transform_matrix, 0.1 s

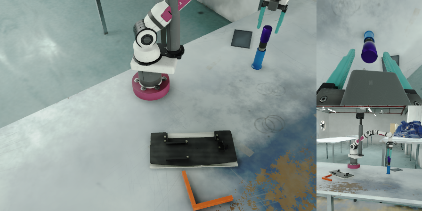R -212 469 214, -1 0 -100, -36 -93 1, 63. Camera 812 264 857, -63 -18 -76, -21 98 -6
matrix: 0.933 -0.360 -0.005 -0.212 -0.360 -0.933 -0.004 0.469 -0.003 0.005 -1.000 0.214; gripper: 0.063

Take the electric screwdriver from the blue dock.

matrix: 0.933 -0.359 -0.006 -0.213 -0.359 -0.933 -0.003 0.469 -0.005 0.005 -1.000 0.189; gripper: 0.056
